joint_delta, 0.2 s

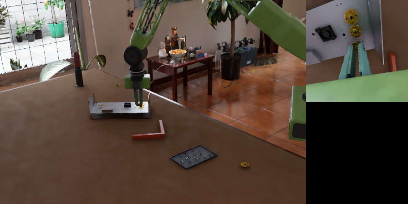R joints -4 47 108 0 26 -102, 832 49 56, 0 0 -100, -96 -27 0, 9. Torso joints 632. Base. Camera 209 1467 725, 33 -86 -39, -94 -35 -4

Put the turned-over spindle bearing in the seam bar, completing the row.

R499504502500494486491 B500500500
